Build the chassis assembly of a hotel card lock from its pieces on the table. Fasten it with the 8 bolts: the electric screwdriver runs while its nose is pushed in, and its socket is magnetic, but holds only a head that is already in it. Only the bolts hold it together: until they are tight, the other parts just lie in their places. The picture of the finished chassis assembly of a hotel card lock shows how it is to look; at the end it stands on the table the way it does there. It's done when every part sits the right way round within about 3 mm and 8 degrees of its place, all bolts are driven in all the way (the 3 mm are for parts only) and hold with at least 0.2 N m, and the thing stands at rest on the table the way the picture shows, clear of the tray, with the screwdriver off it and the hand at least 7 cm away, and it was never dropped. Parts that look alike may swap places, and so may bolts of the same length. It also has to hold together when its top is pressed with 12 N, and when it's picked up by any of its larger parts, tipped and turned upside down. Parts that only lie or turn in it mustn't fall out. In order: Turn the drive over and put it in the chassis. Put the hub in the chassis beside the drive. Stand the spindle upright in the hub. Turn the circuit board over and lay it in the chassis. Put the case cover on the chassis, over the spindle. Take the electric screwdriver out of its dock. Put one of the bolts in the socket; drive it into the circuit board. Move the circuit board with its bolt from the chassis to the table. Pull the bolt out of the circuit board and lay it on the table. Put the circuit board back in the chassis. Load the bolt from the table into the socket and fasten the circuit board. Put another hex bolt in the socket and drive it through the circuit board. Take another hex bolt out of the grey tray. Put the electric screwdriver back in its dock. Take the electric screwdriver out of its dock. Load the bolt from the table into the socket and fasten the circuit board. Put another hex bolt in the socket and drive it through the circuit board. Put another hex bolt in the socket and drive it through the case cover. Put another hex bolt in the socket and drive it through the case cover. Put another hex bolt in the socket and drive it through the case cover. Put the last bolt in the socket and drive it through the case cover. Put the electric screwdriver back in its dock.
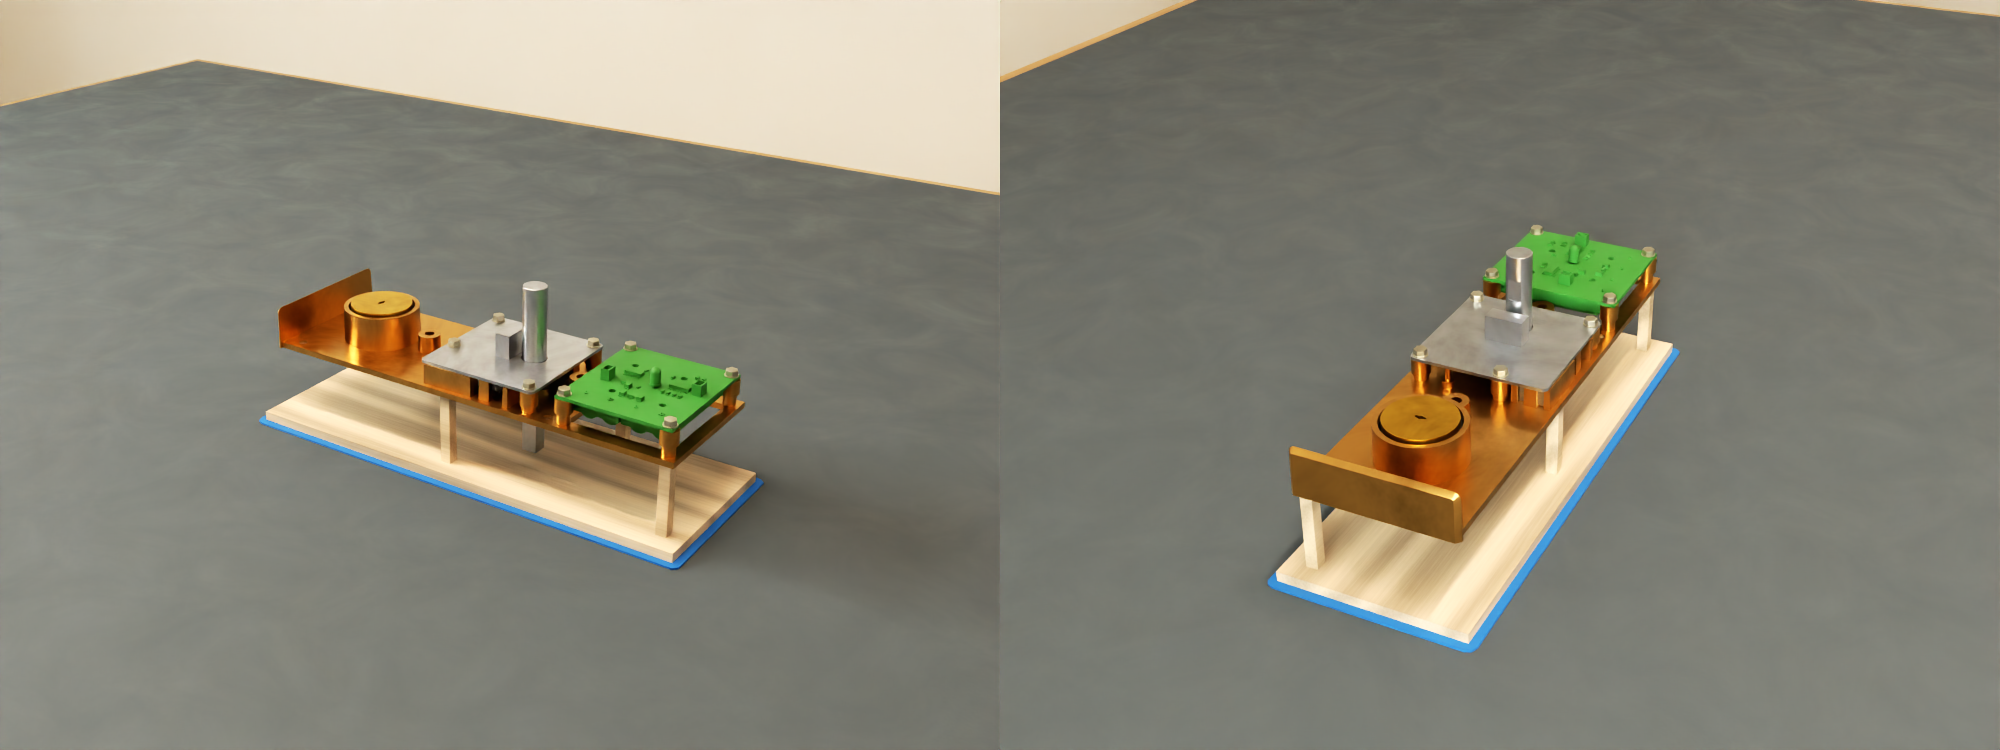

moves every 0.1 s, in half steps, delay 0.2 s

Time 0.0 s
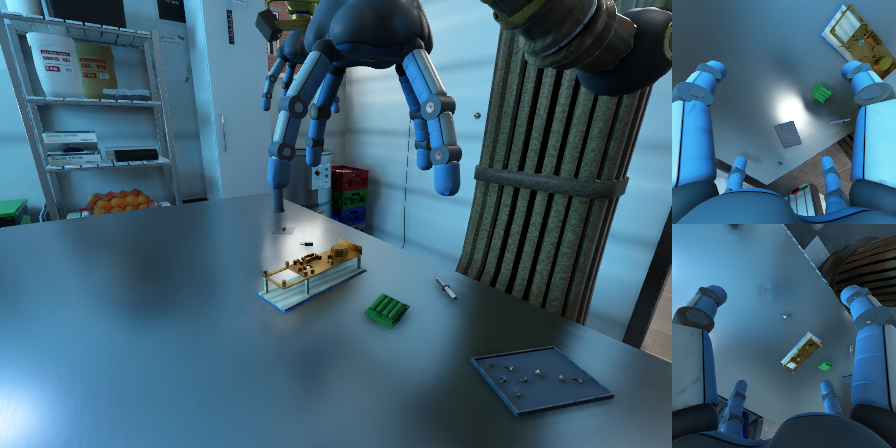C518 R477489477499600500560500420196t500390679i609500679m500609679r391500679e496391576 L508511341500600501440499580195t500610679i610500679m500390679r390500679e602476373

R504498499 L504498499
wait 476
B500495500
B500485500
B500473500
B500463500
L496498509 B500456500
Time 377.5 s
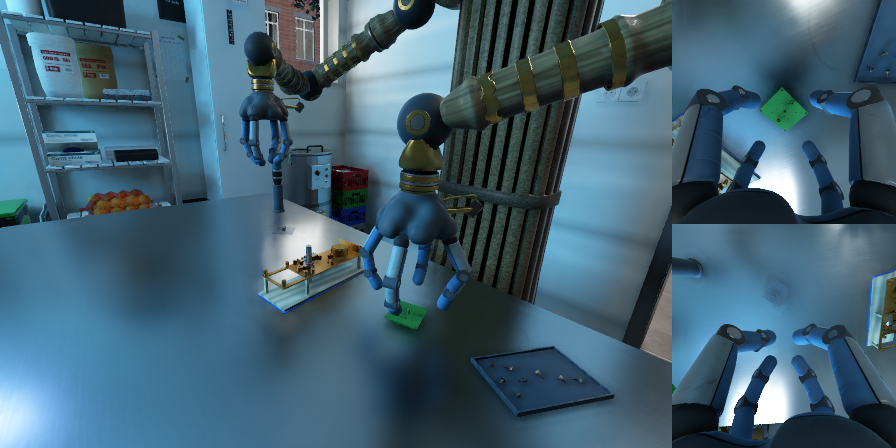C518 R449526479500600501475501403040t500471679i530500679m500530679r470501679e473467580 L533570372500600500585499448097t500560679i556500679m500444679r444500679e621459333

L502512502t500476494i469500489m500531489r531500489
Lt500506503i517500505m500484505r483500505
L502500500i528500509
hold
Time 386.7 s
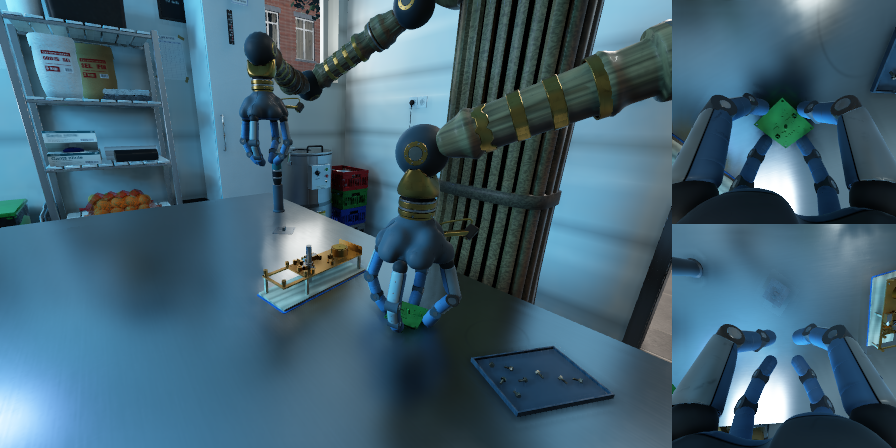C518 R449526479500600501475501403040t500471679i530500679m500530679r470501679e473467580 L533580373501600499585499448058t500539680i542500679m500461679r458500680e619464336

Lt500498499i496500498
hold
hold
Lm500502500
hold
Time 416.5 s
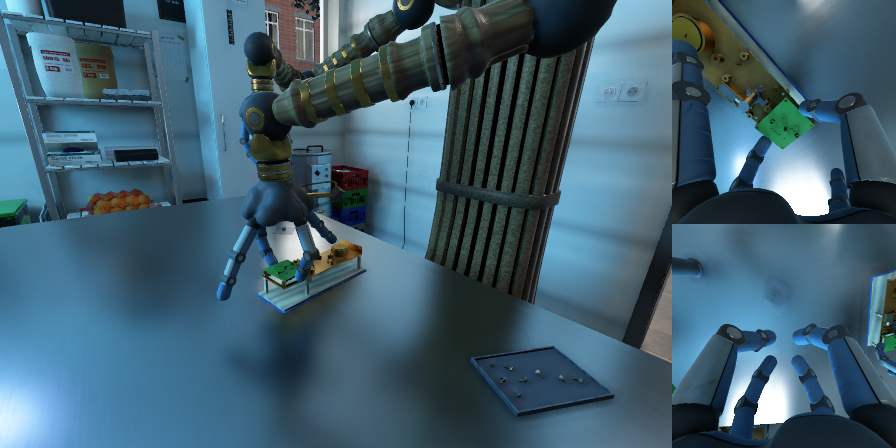C518 R449526479500600501475501403040t500471679i530500679m500530679r470501679e473467580 L475568391506600505573499432066t500543678i637500665m500458678r366500667e567465360

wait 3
Lm501502500
hold
hold
Lm501503499
hold
hold
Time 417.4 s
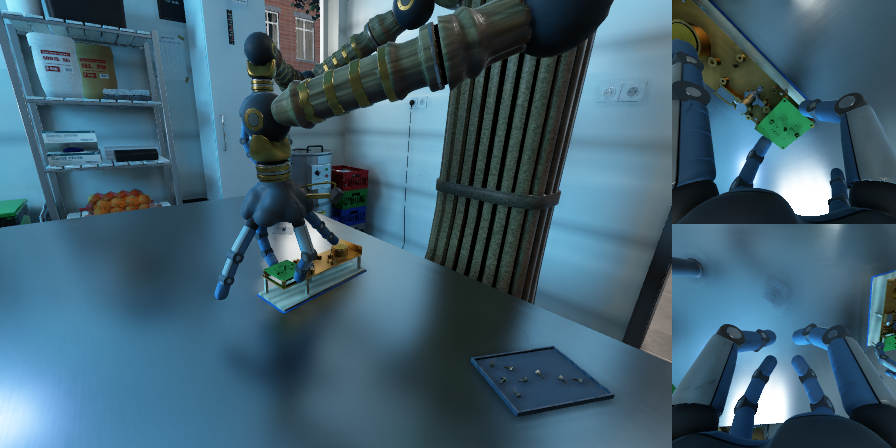C518 R449526479500600501475501403040t500471679i530500679m500530679r470501679e473467580 L475568391507600505571499430065t500543678i637500665m500458678r366500667e567465360

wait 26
Lm502503499
hold
Lm501503499
hold
hold
hold
hold
hold
hold
hold
hold
hold
hold
hold
hold
hold
hold
hold
hold
hold
hold
hold
Lt500499500
hold
hold
hold
hold
hold
hold
hold
hold
Lm500503499
hold
L504498501500504500500
L504498501500506500500m501503499
hold
L504500499500502500500
hold
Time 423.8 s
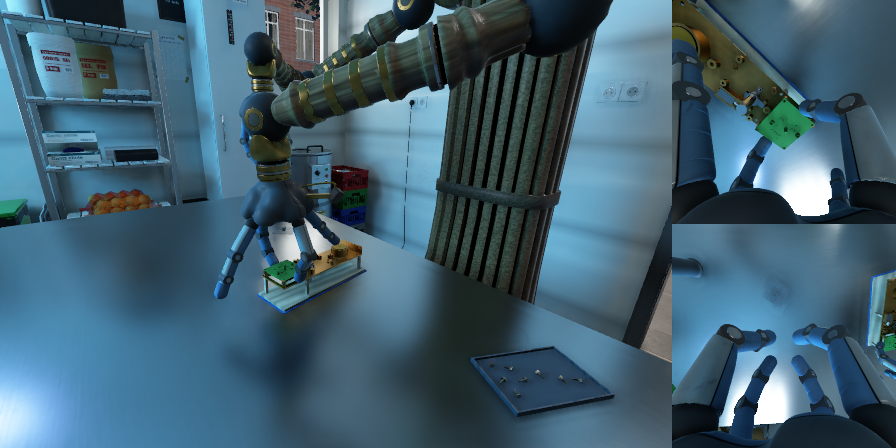C518 R449526479500600501475501403040t500471679i530500679m500530679r470501679e473467580 L475568391507600505570499428065t500543678i637500665m499458678r366500667e567465360

hold
hold
hold
hold
hold
hold
hold
Lm502503499
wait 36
Lm502503499
hold
hold
hold
hold
hold
hold
hold
hold
hold
hold
hold
hold
hold
hold
hold
hold
hold
L504498499500502500500
L504498499500504500500
L504498499500504500500
hold
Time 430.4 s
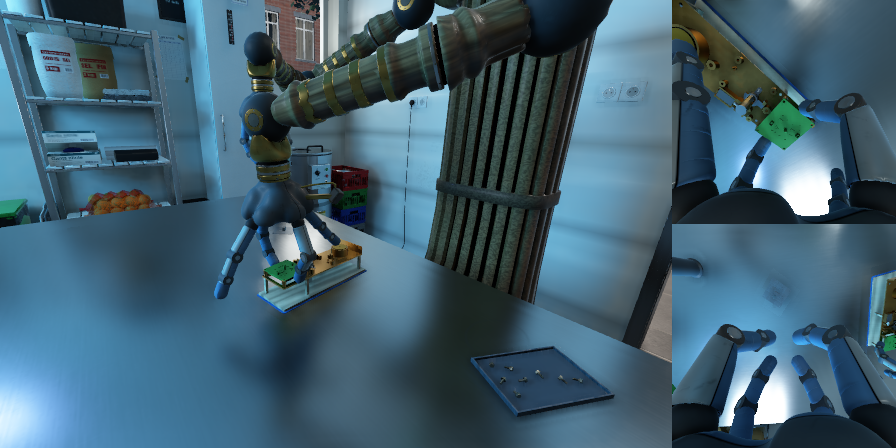C518 R449526479500600501475501403040t500471679i530500679m500530679r470501679e473467580 L475569391507600504569498427066t500543678i637500665m500457678r366500667e567465360

L504498499500502500500
hold
hold
hold
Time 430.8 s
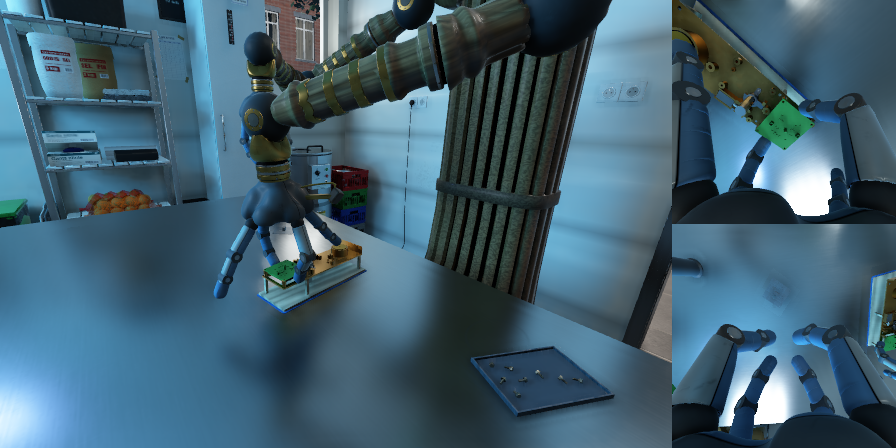C518 R449526479500600501475501403040t500471679i530500679m500530679r470501679e473467580 L476568391507600504567498426066t500542678i637500665m500457678r366500667e567465360

hold
hold
hold
hold
hold
hold
hold
hold
hold
hold
hold
hold
hold
hold
hold
hold
hold
hold
hold
hold
hold
hold
hold
hold
Lm501504499
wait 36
Li501500499m501502500
Li501500500m500501500
Lt500501500m500499500
Lt500502500i501500499m500499500
Lt500503500m500498500
Lt500503500m500497500
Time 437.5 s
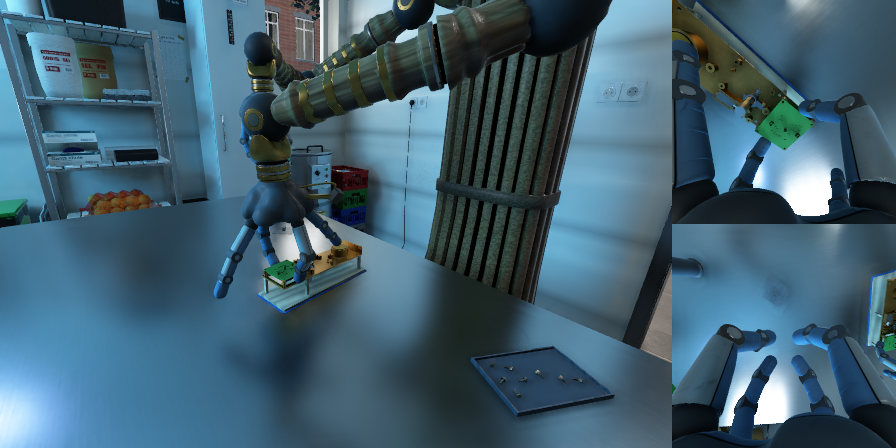C518 R449526479500600501475501403040t500471679i530500679m500530679r470501679e473467580 L476568391507600504567498426068t500543678i637500665m500455679r366500667e567465360

Lt500503500i499500501
Li503500498r496500497
Lt500502500i505500496m500498500r492500494
Li506500495r491500493
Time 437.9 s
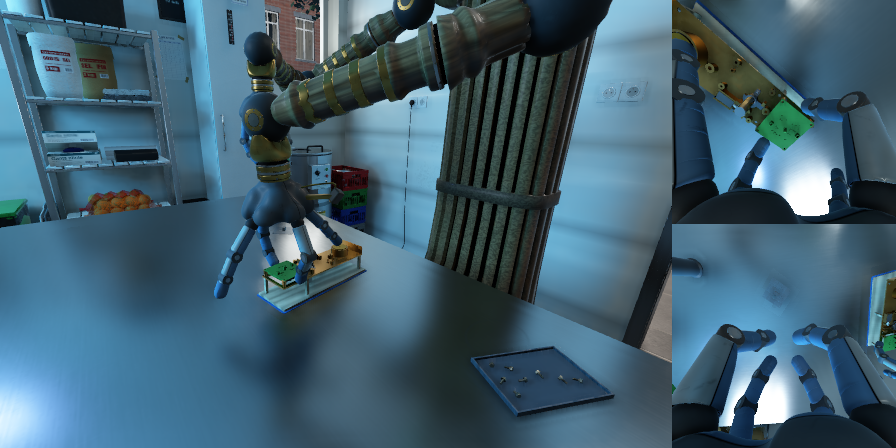C518 R449526479500600501475501403040t500471679i530500679m500530679r470501679e473467580 L476569391507600504567498426075t500547678i638500664m500453679r366500666e567465360

L502498500i505500495r492500494
Lr495500496
Li503500497
L502494500r499500499
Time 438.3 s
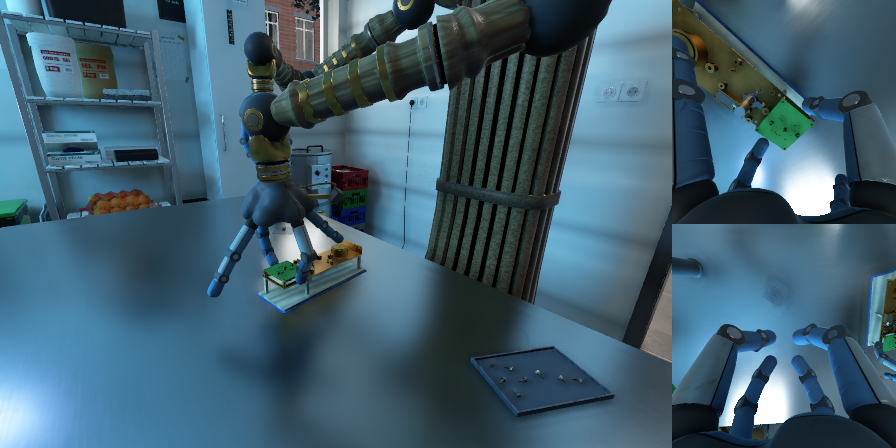C518 R449526479500600501475501403040t500471679i530500679m500530679r470501679e473467580 L476569391507600504567498426077t500548678i641500662m500451679r355500658e566465360

L502490500i505500496
L502486500i505500496
L504478499
L504464499e496480491
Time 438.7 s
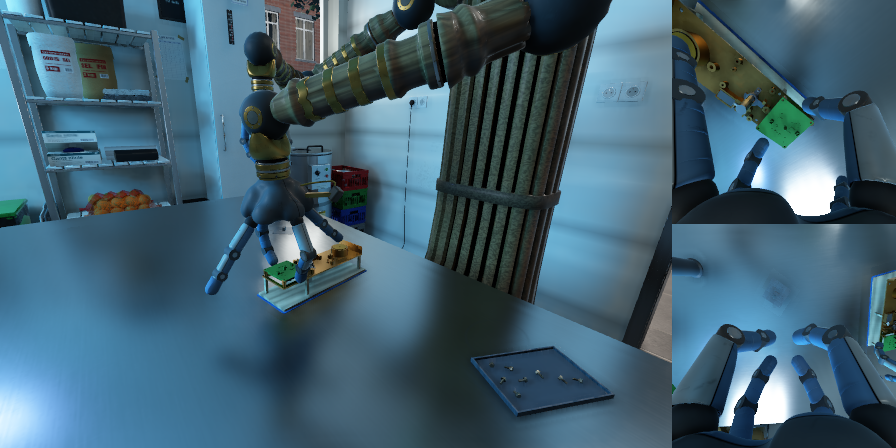C518 R449526479500600501475501403040t500471679i530500679m500530679r470501679e473467580 L475567391507600504567498426077t500548678i644500659m500451679r354500658e567464360

L502454500
L502452500
L502458502
L504468499500500500500
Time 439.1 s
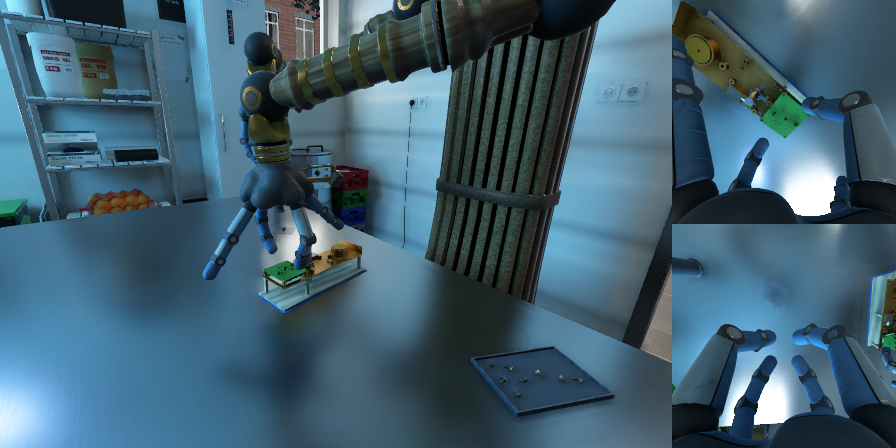C518 R449526479500600501475501403040t500471679i530500679m500530679r470501679e473467580 L475558391507600504567498426077t500548678i645500659m500451679r354500658e567460356

L502478502
hold
L502496500
hold
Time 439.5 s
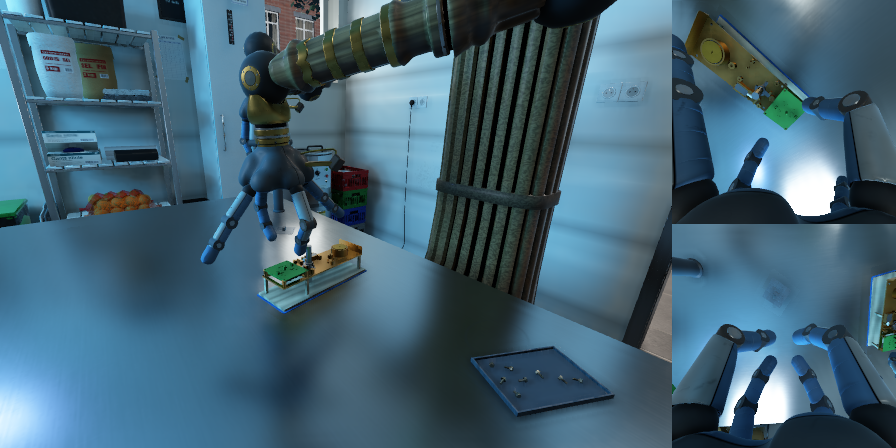C518 R449526479500600501475501403040t500471679i530500679m500530679r470501679e473467580 L475553391507600504567498426077t500548678i645500659m500451679r354500658e567458355

L504498499
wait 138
Rt500498501i503500501m500502501r497499501
Rt500482505i523500506m500517505r483499505
Rt500457507i557500506m500545507r435500505
Rt500443503i597500486m500566501r411500493
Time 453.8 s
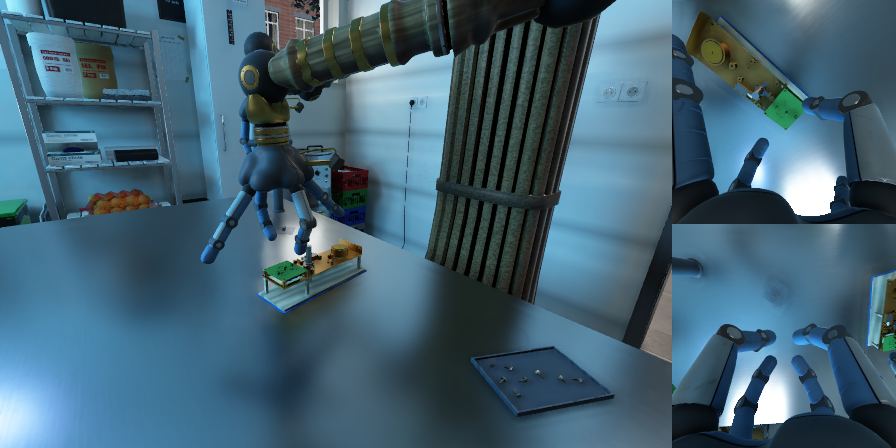C518 R449526479500600501475501403043t500469680i532500680m500532680r469500679e473467580 L475553391507600504567498426077t500548678i645500659m500451679r354500658e568458355

Rt500445496i591500473m500561494r416500480
Rt500462493
Rt500478494r478500487
Ri507500494r486500489
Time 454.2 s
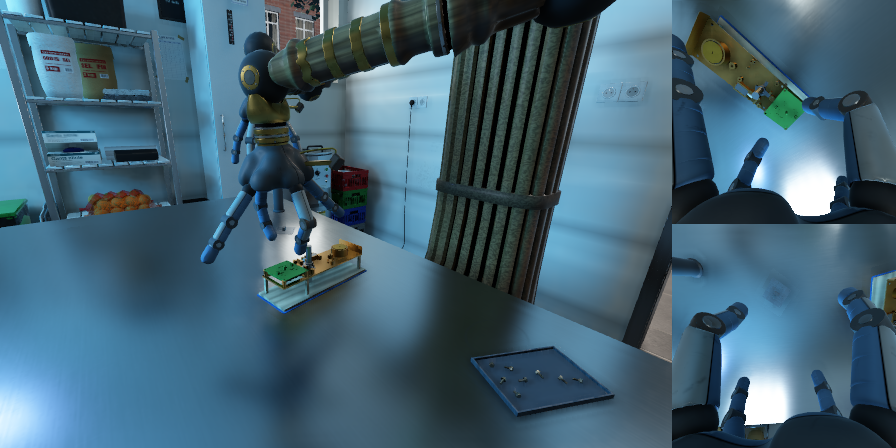C518 R449526479500600501475501403177t500403683i633500668m500600682r376500673e473467580 L475553391507600504567498426077t500548678i645500659m500451679r354500658e568458355

Rr489500491
Rt500500499
Rt500502500
hold
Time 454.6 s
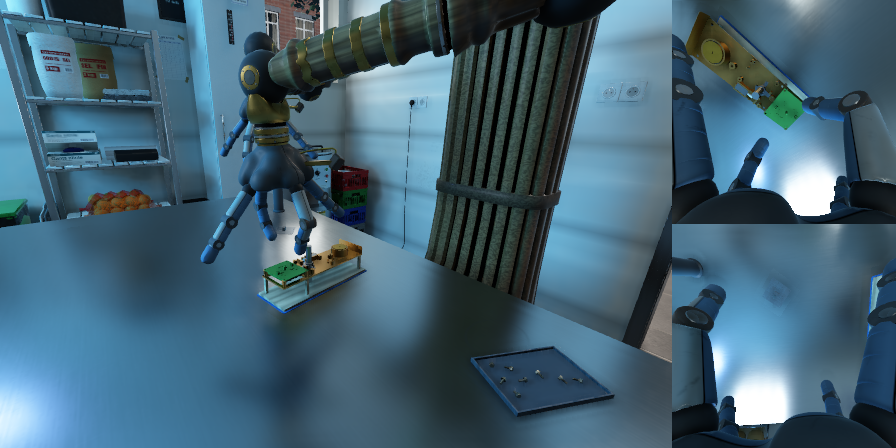C518 R449526479500600501475501403196t500389679i646500658m500609679r357500660e473467580 L475553391507600504567498426077t500548678i645500659m500451679r354500658e568458355

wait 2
Rt500502500m500498500
R504502501t500507500m500493500 L507496497500498500500
R504506501t500512500m500488500 L515494493500496500500
R507512503t500511500m500488500 L529488484500494502500e522494479
R507518505500498500500t500508500m500488500 L546484475498490502500
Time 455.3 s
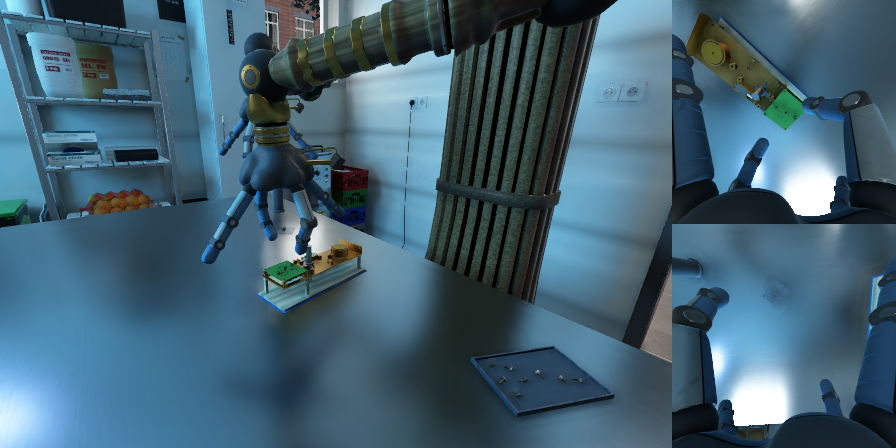C518 R449527479500600501475501403184t500398679i646500658m500601679r355500658e474467580 L477553390507600504568498427077t500548678i645500659m500451679r354500658e569458354

R509526506500496500500t500506500m500488500 L562476463498484500500
R510532508500496500500t500505500m500488500 L573474457498482500500
R508534511500496500500t500506500m500488500 L577472454498482500500e571492458
R508534511500496500500t500507500m500488500 L577470456498480500500
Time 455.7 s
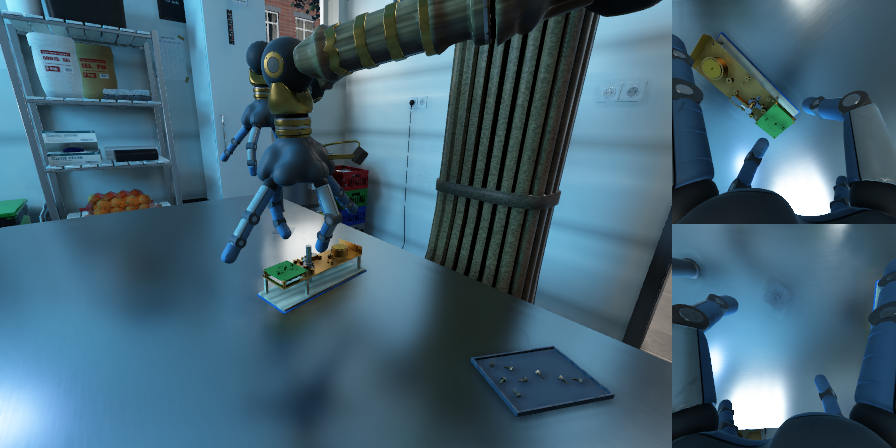C518 R450532481500600501478501403158t500408679i646500658m500586679r355500658e476470582 L489548383505600503576498435077t500548678i645500659m500451679r354500658e582457345

R508534509500496500500t500508500m500488500 L577470458500480498500
R510536508500496500500t500508500m500488500 L577472458500480498500e573490469
R508534509500496500500t500509500m500488500 L577472456498480500500
R510534508500496500500t500509500m500488500e505506503 L575470455498480500500
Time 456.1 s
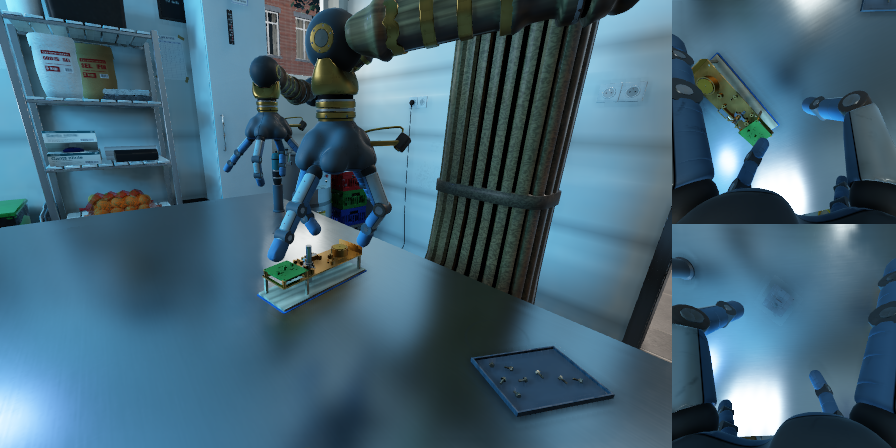C518 R451541483501600501481501402134t500418679i646500658m500572679r355500658e479472584 L505542373504600502585498447077t500548678i645500659m500451679r354500658e600455336

R510534508500496500500t500509500m500488500 L575470455500480498500
R508534509500496500500t500508500m500488500 L575470457500482498500e576482481
R508532509500496500500t500510500m500488500 L577472456498482500500
R508534511500496500500t500512500m500488499 L577472456498480500500
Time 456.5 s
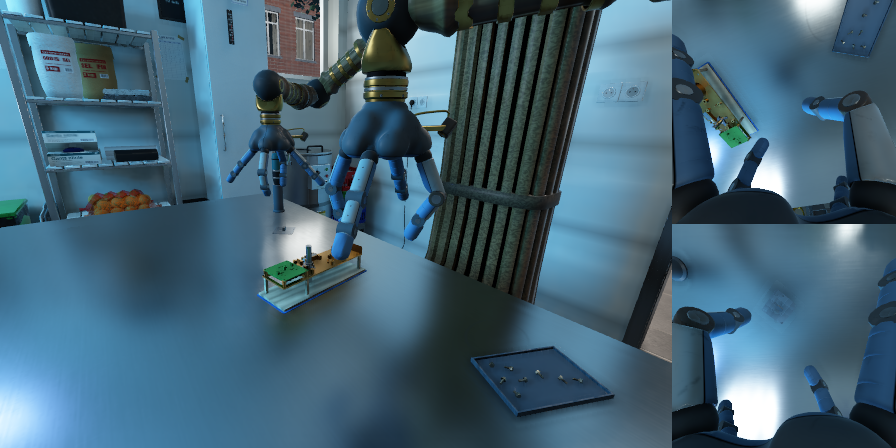C518 R453549484501600501484501401108t500429679i646500658m500557679r355500658e481474585 L521536364502600501592498461077t500548678i645500659m500451679r354500658e619452331

R506534511500496498500t500512500m500488494 L577472456500480500500
R506534511500496498500t500512500m500488490 L577470456500480500500e578480495
R506534509500496500500t500513500m500489487 L570472460498482500500
R508534509500496500500t500513497m500488490 L561476466498484500500
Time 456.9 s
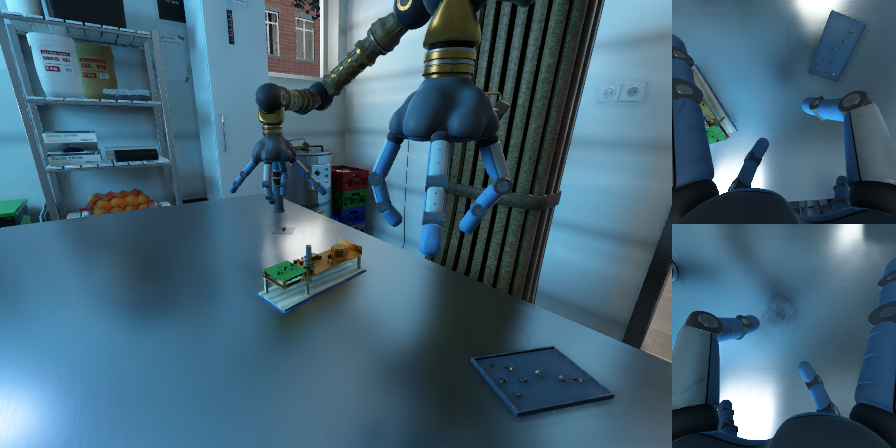C518 R454557487502600501487501401078t500444679i646500658m500541673r355500658e484476586 L538529354501600500597499475077t500548678i645500659m500451679r354500658e639449329

R508534511500496500500t500513491m500489494 L546484475500488498500
R506534511498496500500t500511488m500490498 L529490484500492498500
R506536509498494500500t500511488 L515494491
R506534509500496500500t500511492 L506496499
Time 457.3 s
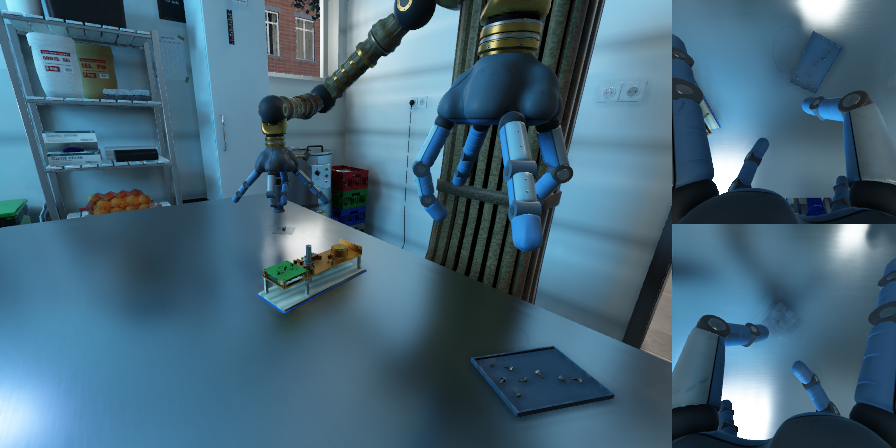C518 R456565488502600500491501400047t500461671i646500658m500528663r355500658e486479587 L548526347500600500599499485077t500548678i645500659m500451679r354500658e651447330

R508534509500496500500t500508496
R508536509500496500500t500506499
R505534507t500504500
R505528507500498500500t500496502m500498499
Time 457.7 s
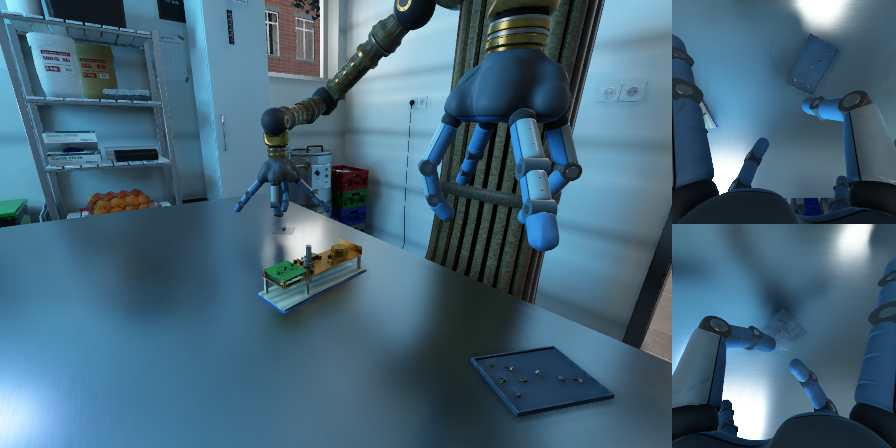C518 R457573490503600500494501400032t500473663i646500658m500524663r355500658e488481587 L549525347501600499599499485077t500548678i645500659m500451679r354500658e652447330

R503522504t500498500m500499499
R502516502t500503500
R502508502t500505499
hold
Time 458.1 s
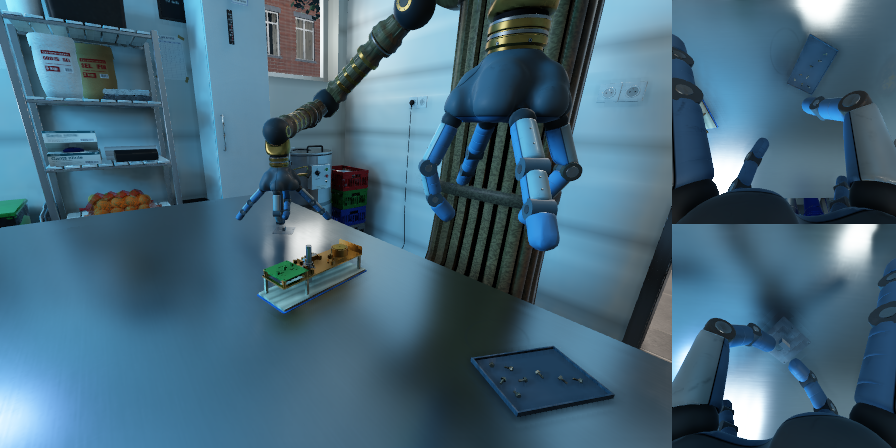C518 R457578491503600501495501400031t500473664i646500658m500523662r355500658e489483586 L549525347501600499599499485077t500548678i645500659m500451679r354500658e651447330

hold
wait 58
R502502500
R502508500
R500514500500498500500
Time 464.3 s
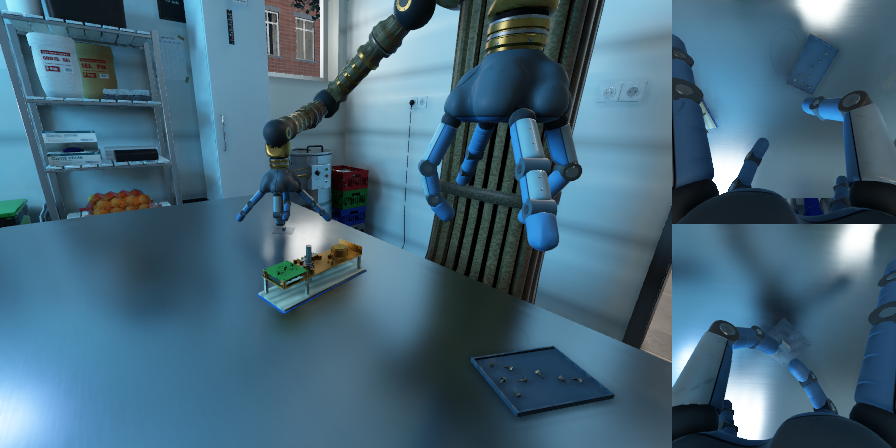C518 R457579491503600501495501400028t500476663i646500658m500523662r355500658e489483586 L549525347501600499599499485077t500548678i645500659m500451679r354500658e651447330

R500520502
R502520502
R502514500
R500508502
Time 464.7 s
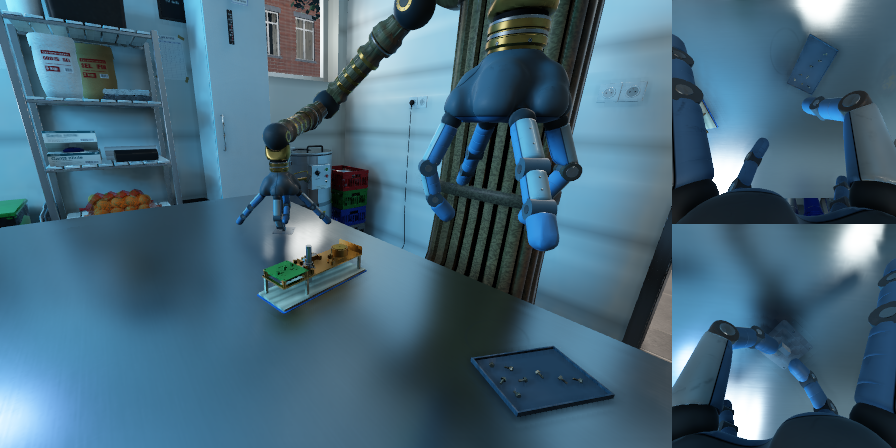C518 R457583491503600501496501400028t500476663i646500658m500523662r355500658e490484585 L549525347501600499599499485077t500548678i645500659m500451679r354500658e651447330

R500504502
R502502502
hold
hold
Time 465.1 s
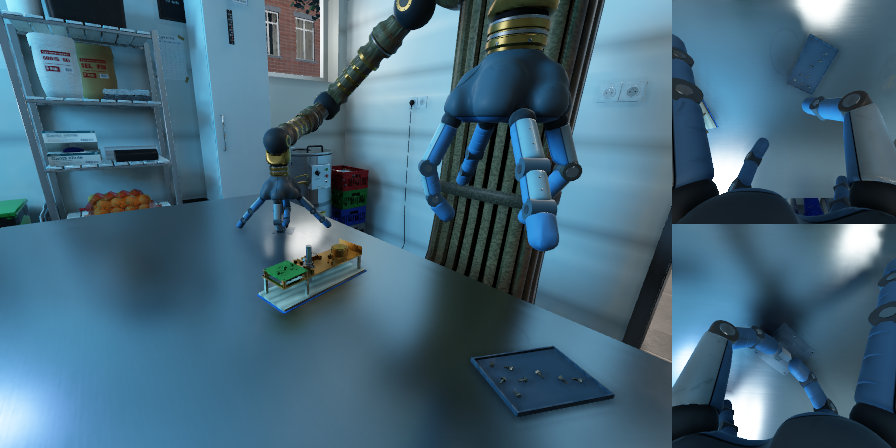C518 R457584491503600501496501400028t500476663i646500658m500523662r355500658e490485585 L549525347501600499599499485077t500548678i645500659m500451679r354500658e651447330

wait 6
Rt500504500m500497501
Rt500505500m500496501
Rt500505500m500495500
Rt500505500m500494500
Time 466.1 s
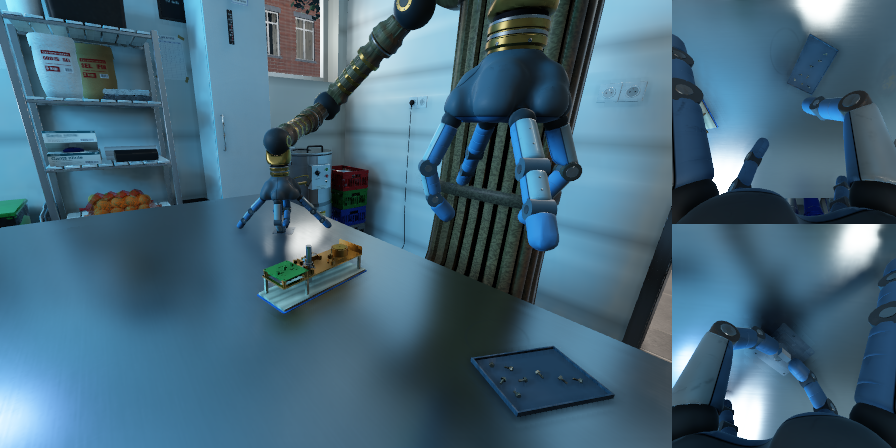C518 R457585491503600501496501400023t500479663i646500658m500521663r355500658e490485585 L549525347501600499599499485077t500548678i645500659m500451679r354500658e651447330

Rt500505500m500494500
Rt500505500m500499500
Rt500501498m500497497
Rt500502497i497500503m500496496r505500504
Rt500503498i495500504m500495497r508500506
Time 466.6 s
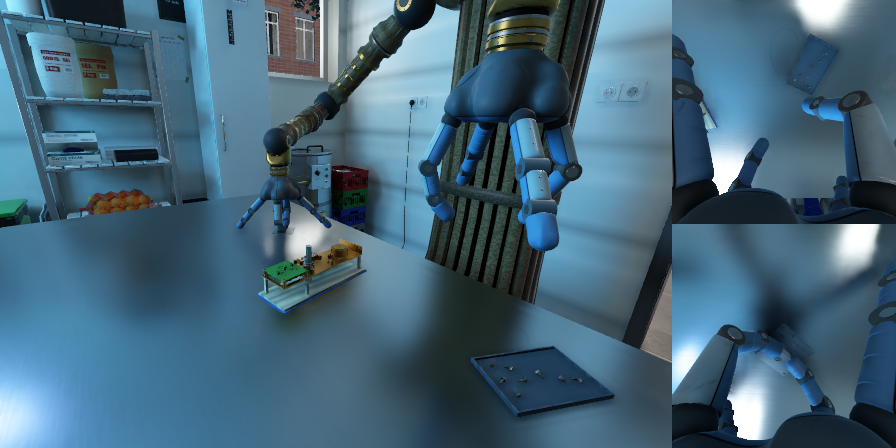C518 R457584491503600501496501400014t500484664i646500658m500518664r355500658e490485585 L549525347501600499599499485077t500548678i645500659m500451679r354500658e651447330

Rt500502499i494500505r508500506
Ri495500504m500497499r507500505
Ri494500505
Rr505500504
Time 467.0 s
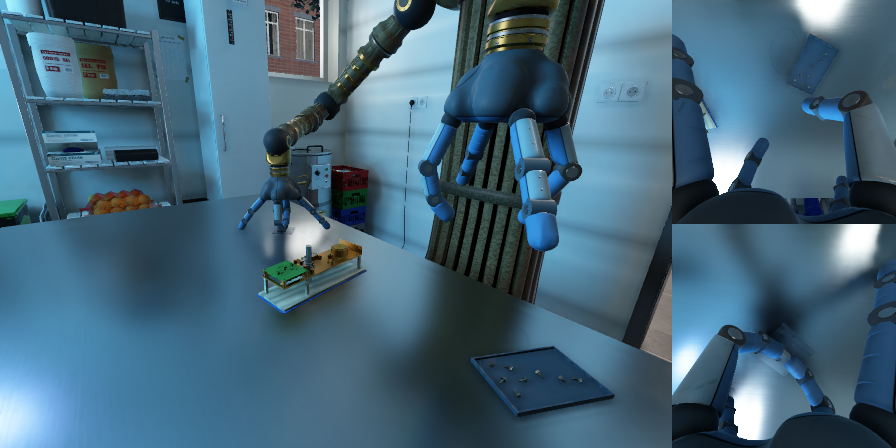C518 R457584491503600501496501400012t500485663i640500662m500516663r360500662e490485585 L549525347501600499599499485077t500548678i645500659m500451679r354500658e651447330

hold
Ri500500499r505500504
Rr506500505
Ri500500499
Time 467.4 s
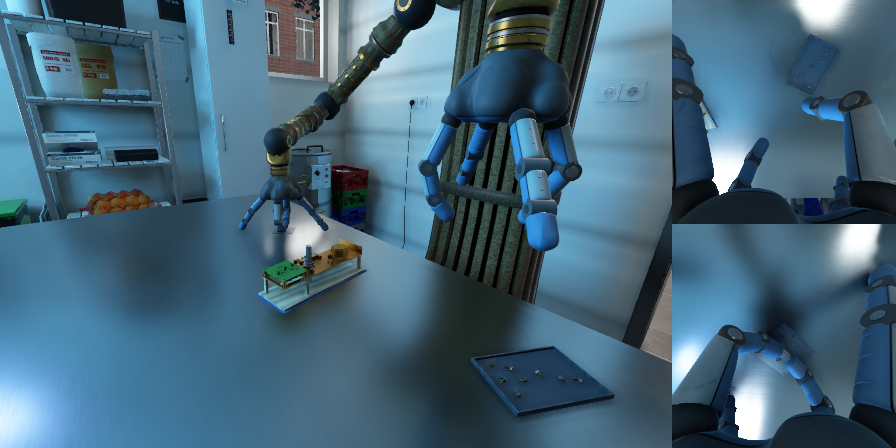C518 R457584491502600501496501400012t500485663i635500667m500516663r362500664e490485585 L549525347501600499599499485077t500548678i645500659m500451679r354500658e651447330

Ri496500503r506500504
Ri496500503r503500502
Rr503500502
Rr505500504
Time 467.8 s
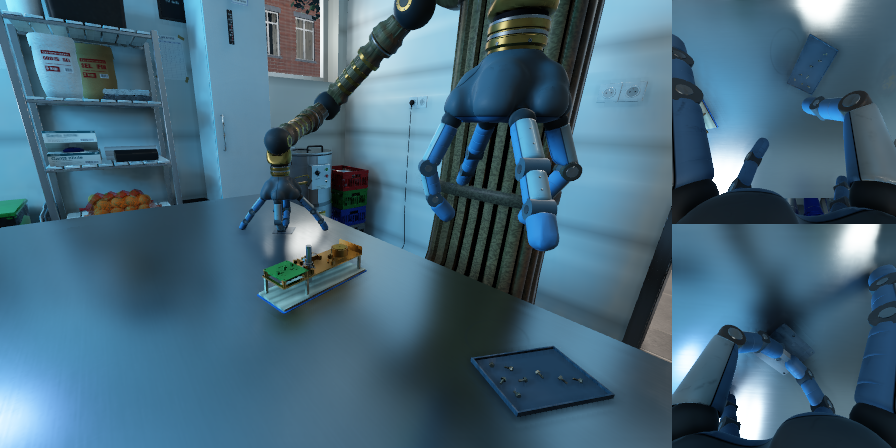C518 R457584491502600501496501400012t500485663i634500667m500516663r363500665e490485585 L549525347501600499599499485077t500548678i645500659m500451679r354500658e651447330

hold
Rr505500503
Rr502500502
Rr503500502
R500496500
R500490500r500500499
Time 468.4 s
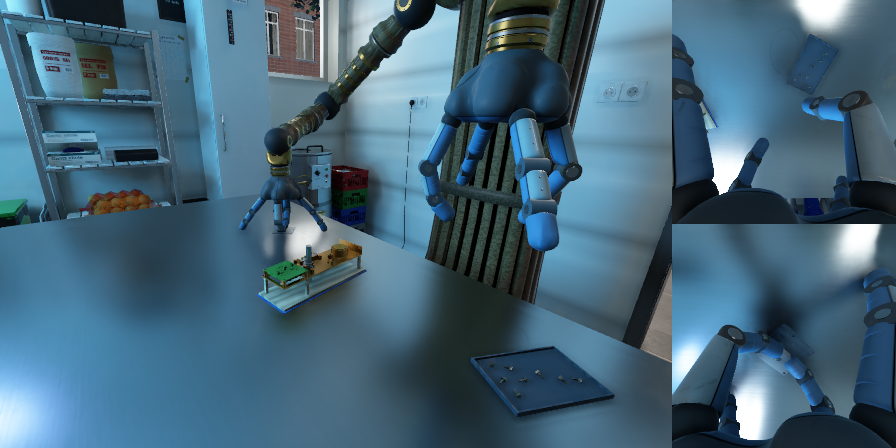C518 R457584491502600501496501400012t500485663i632500668m500516663r362500665e490485585 L549525347501600499599499485077t500548678i645500659m500451679r354500658e651447330

R502484502r498500498
R504472499500498498500
R503458495500498498500
R505446485500496498500e479478496
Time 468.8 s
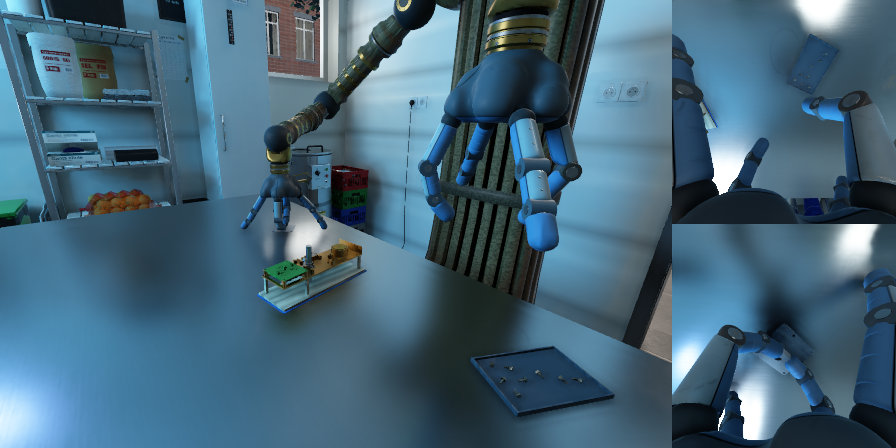C518 R457581490502600501496501400012t500485663i632500668m500516663r368500669e490483586 L548526347501600499599499485077t500548678i645500659m500451679r354500658e651447330

R509436474500494498500
R513430463500490500500
R517428452500488500500
R519430443500486500500
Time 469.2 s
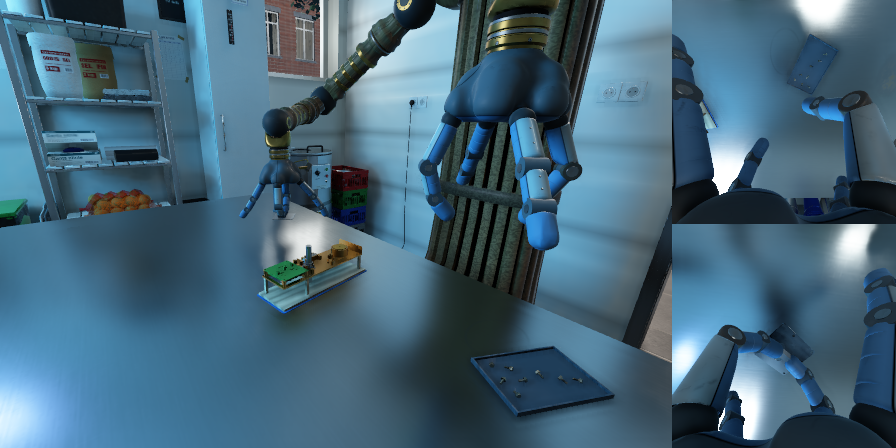C518 R459567485503600500501500400012t500485663i632500668m500516663r368500669e485479584 L549525347501600499599499485077t500548678i645500659m500451679r354500658e651446330

R520440437500484500500
R523454428500482500500
R527470419500480500500
R528484415500478500500
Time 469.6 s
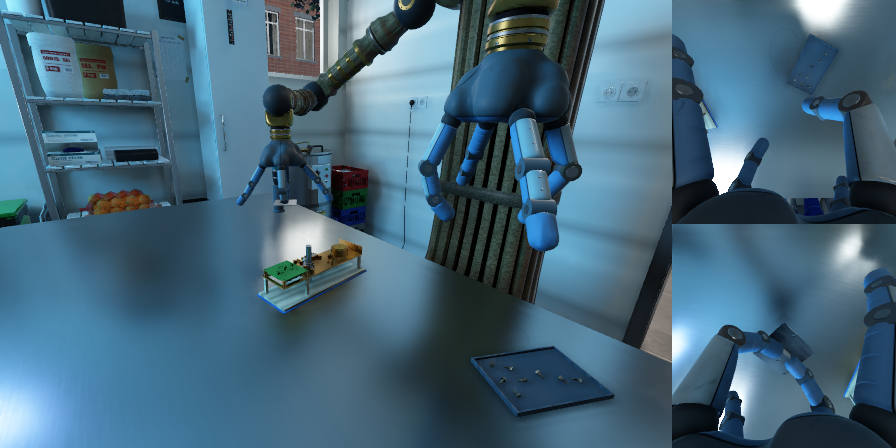C518 R463554471503600501513501401012t500485663i632500668m500516663r368500669e476476574 L549525347501600499599499485077t500548678i645500659m500451679r354500658e651446330

R529492411500478498500e464496409
R531494410500478498500
R531494410498478500500
R531496410498478500500
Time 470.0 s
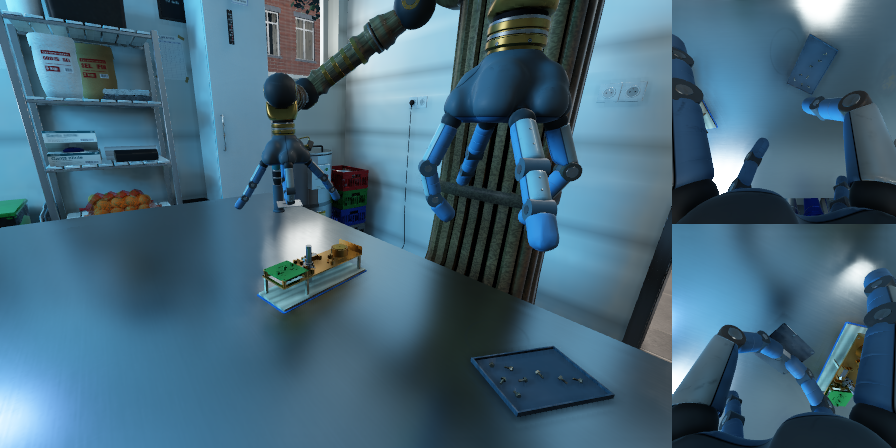C518 R469552451503600502530501405012t500485663i632500668m500516663r368500669e468475554 L549526347501600499599499485077t500548678i645500659m500451679r354500658e651446330

R531498410498478500500
R529500411498478500500e489490402
R529500411498478500500
R529500411498478500500
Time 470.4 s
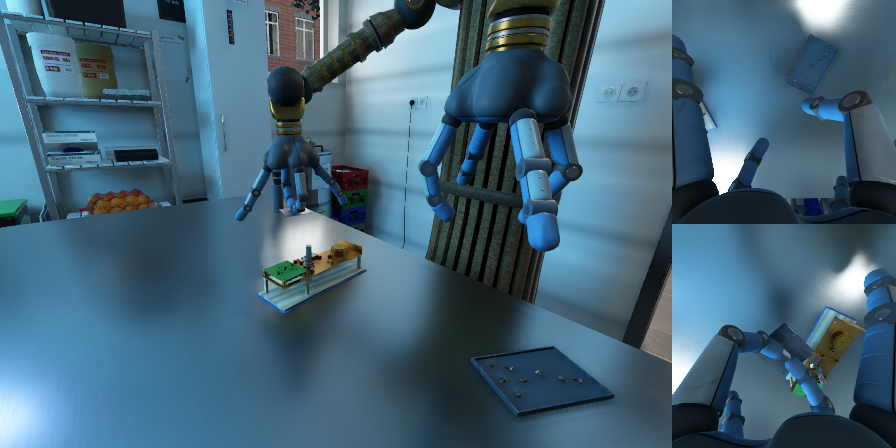C518 R476552431503600503546501411012t500485663i632500668m500516663r368500669e465474533 L549525347501600499599499485077t500548678i645500659m500451679r354500658e652446330

R529500411498478500500
R527498411498478500500
R527496411496478501500e509480402
R527496417496478501500
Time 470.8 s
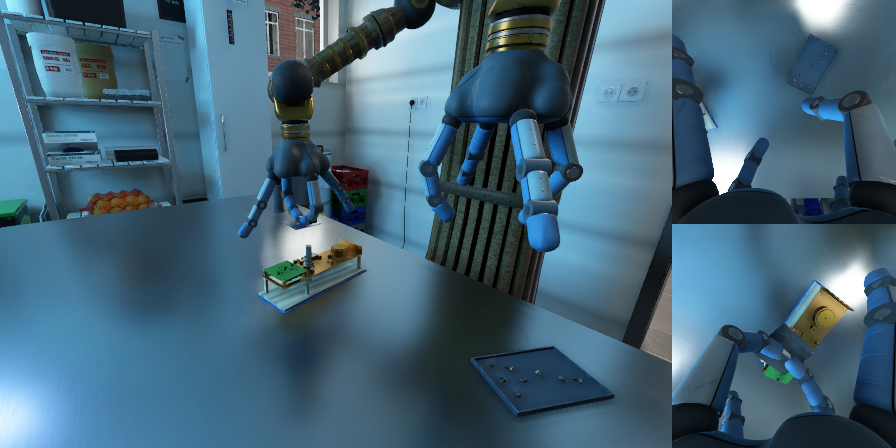C518 R483552410503600504560501420012t500485663i632500668m500516663r368500669e466472511 L549526347501600499599499485077t500548678i645500659m500451679r354500658e652446330

R523498428498482500500
R518502446498486500500
R511508463496490501500
R506510480 L501498504
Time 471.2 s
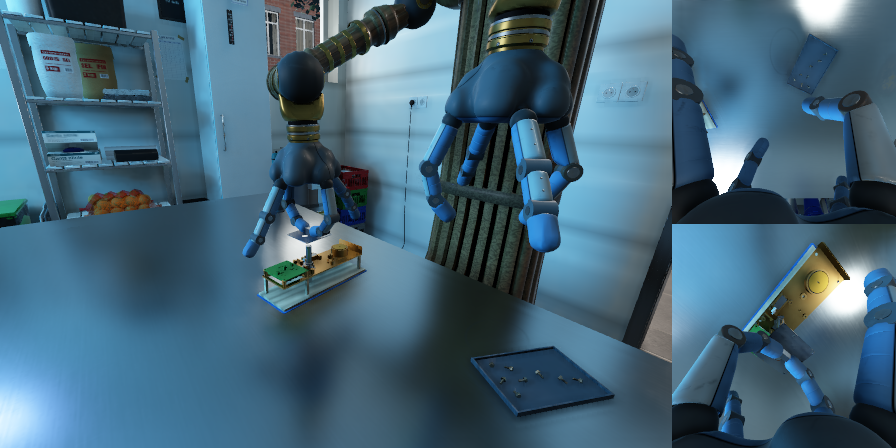C518 R488553393503600504571501430012t500485663i632500668m500516663r368500669e470469494 L549526347501600499599499485077t500548678i645500659m500451679r354500658e652446330

R501510496
R500506502
R501502504
hold
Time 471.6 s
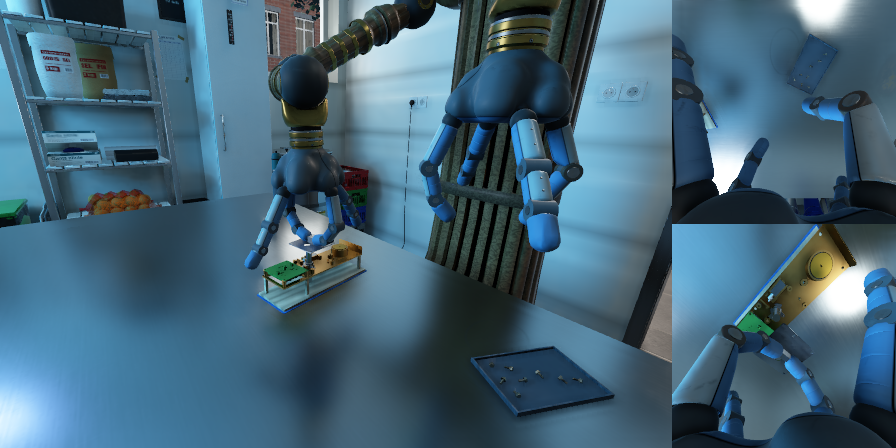C518 R489555390503600503572500431012t500485663i632500668m500516663r368500669e471469491 L549526347501600499599499485077t500548678i645500659m500451679r354500658e652446330

R501498504500500502500
hold
R500498502
hold
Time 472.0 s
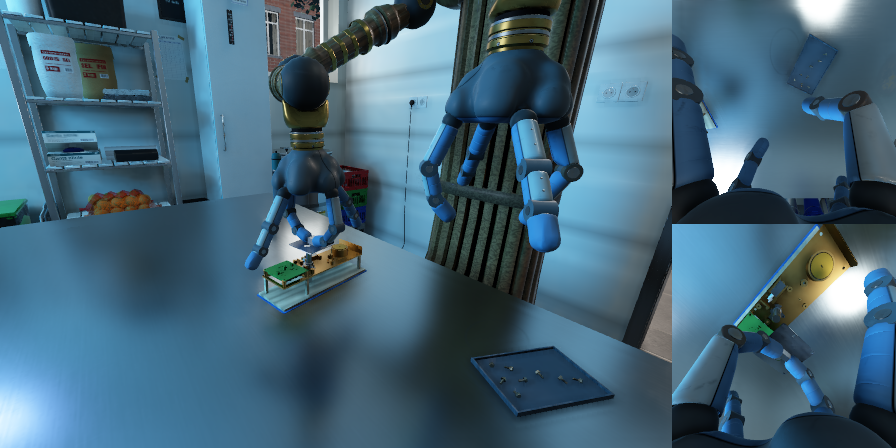C518 R489555390502600503572501431012t500485663i632500668m500516663r368500669e471469491 L549526347501600500599499485077t500548678i645500659m500451679r354500658e652446330

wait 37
Rm500496498
hold
Rt500502499
Rm500497498
hold
hold
